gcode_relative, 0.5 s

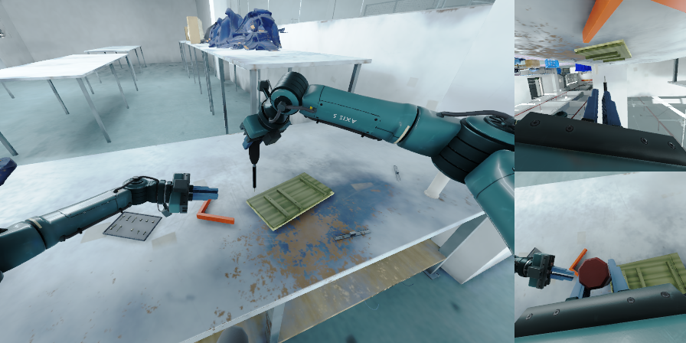R 616 -46 1029, 57 31 -76, 48 -88 0, 30. L 578 77 882, 11 -97 -23, 96 4 29, 9. Base. Camera 117 -9 1280, 82 -8 -57, -10 -99 0

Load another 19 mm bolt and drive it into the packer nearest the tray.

T1 G91 G1 X25.8 Y-50.6 Z-44.6 A0.0 B0.0 C0.0 S0.2
T2 G91 G1 X8.3 Y102.1 Z-25.2 A33.6 B-26.1 C-29.4 S9.3
